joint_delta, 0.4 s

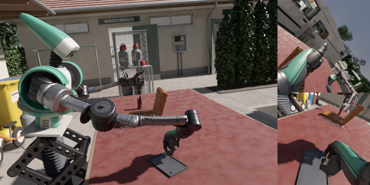R joints 75 33 -52 34 95 -104 -89, 544 -312 26, -31 -2 -95, -5 100 0, 1, tips 17 36 106, 19 58 108, 7 44 74, -10 41 65, -21 39 60. L joints 13 56 0 109 138 -37 15, 520 202 276, 0 -100 5, -100 0 -6, 0, tips 67 -94 79, 22 -46 79, 5 -41 77, -11 -39 75, -29 -45 77. Torso joints 197. Base. Camera 358 -1040 481, 12 97 -22, 99 -14 -9

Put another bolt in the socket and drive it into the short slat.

R474538476568539522523499t500501500i499499500m500500499l500500500 L501502499499499500500500t498499500i500500496m500500495r500499497l500500499 T501 B500500500
